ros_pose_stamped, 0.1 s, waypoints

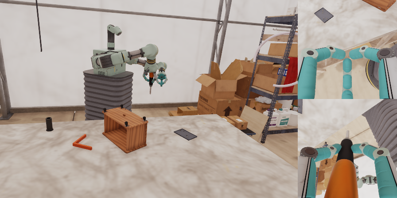R 507 -238 387, -11 42 -90, -85 43 31, 21, tips 0 -21 144, 16 8 144, -15 9 144. L 465 150 262, 27 -76 -59, -77 -54 34, 9, tips 0 13 133, 11 -6 133, -11 -6 132. Base. Camera 1003 -1557 705, -34 89 -31, 93 37 6
right_pose: {position: {x: 0.5067, y: -0.2384, z: 0.3866}, orientation: {x: -0.487, y: 0.845, z: 0.215, w: 0.056}}
right_gripper: {position: 0.0212}
right_thumb: {thumb_x: 0.0000, thumb_y: -0.0210, thumb_z: 0.1441}
right_index: {index_x: 0.0155, index_y: 0.0078, index_z: 0.1437}
right_middle: {middle_x: -0.0147, middle_y: 0.0095, middle_z: 0.1440}
left_pose: {position: {x: 0.4647, y: 0.1495, z: 0.2624}, orientation: {x: 0.824, y: -0.341, z: 0.304, w: 0.334}}
left_gripper: {position: 0.0095}
left_thumb: {thumb_x: 0.0000, thumb_y: 0.0128, thumb_z: 0.1326}
left_index: {index_x: 0.0111, index_y: -0.0064, index_z: 0.1327}
left_middle: {middle_x: -0.0108, middle_y: -0.0065, middle_z: 0.1322}
base: {forward: 0.0000, left: 0.0000, turn_left: 0.000}

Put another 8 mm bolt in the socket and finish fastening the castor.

right_pose: {position: {x: 0.5049, y: -0.3555, z: 0.3814}, orientation: {x: -0.398, y: 0.906, z: 0.146, w: 0.024}}
right_gripper: {position: 0.0064}
right_thumb: {thumb_x: 0.0000, thumb_y: 0.0055, thumb_z: 0.1280}
right_index: {index_x: -0.0165, index_y: -0.0096, index_z: 0.1173}
right_middle: {middle_x: 0.0170, middle_y: -0.0098, middle_z: 0.1166}
left_pose: {position: {x: 0.4646, y: 0.1497, z: 0.2625}, orientation: {x: 0.825, y: -0.340, z: 0.304, w: 0.335}}
left_gripper: {position: 0.0094}
left_thumb: {thumb_x: 0.0000, thumb_y: 0.0127, thumb_z: 0.1327}
left_index: {index_x: 0.0107, index_y: -0.0063, index_z: 0.1327}
left_middle: {middle_x: -0.0109, middle_y: -0.0066, middle_z: 0.1322}
base: {forward: 0.0001, left: 0.0000, turn_left: 0.000}
